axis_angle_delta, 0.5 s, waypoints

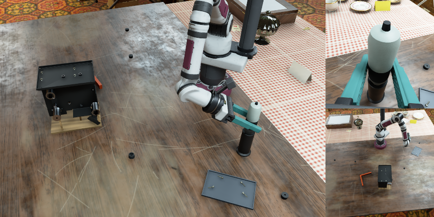R 275 220 130, -31 83 -46, 94 35 0, 37. Camera 1024 250 795, -68 -31 -66, -42 91 1

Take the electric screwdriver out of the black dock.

position: 0.1 0.0 1.7; rotation: 0.20 -0.96 -0.18 0.2; gripper: 0.0
